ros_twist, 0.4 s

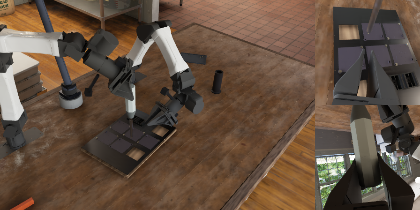R 393 -19 244, 57 56 -60, -70 71 1, 34. L 408 59 86, -16 -85 -50, -98 17 2, 12. Camera 1034 -653 883, -51 62 -60, 75 66 4

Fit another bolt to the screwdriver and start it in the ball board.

right_twist: {linear: {x: 0.003, y: -0.004, z: -0.039}, angular: {x: -0.06, y: 0.01, z: -0.17}}
right_gripper: {position: 0.024}
left_twist: {linear: {x: 0.000, y: 0.000, z: 0.000}, angular: {x: 0.00, y: 0.00, z: 0.00}}
left_gripper: {position: 0.012}
